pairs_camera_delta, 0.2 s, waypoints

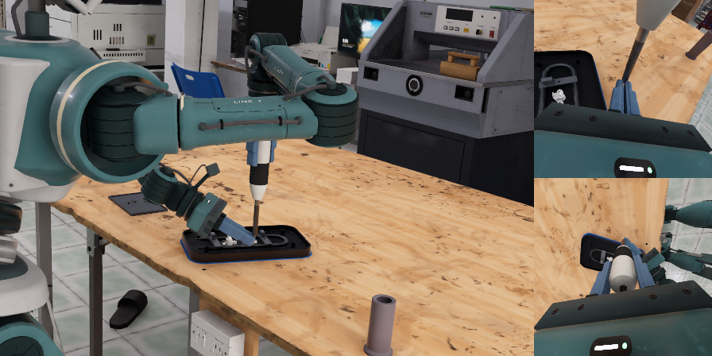R -12 -40 1405, -7 95 29, -67 17 -72, 37. L -38 122 1459, 86 51 1, -15 27 -95, 2. Base. Camera 592, 6 -96 -28

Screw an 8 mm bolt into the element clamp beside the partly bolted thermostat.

R: position x=+0 y=-2 z=+0 rotation rx=-0.2 ry=-0.2 rz=-0.2 grip=-37 | L: position x=+0 y=-2 z=+0 rotation rx=+0.0 ry=+0.1 rz=-0.3 grip=+1 | base forward=+0 left=+0 turn_left=+0.0
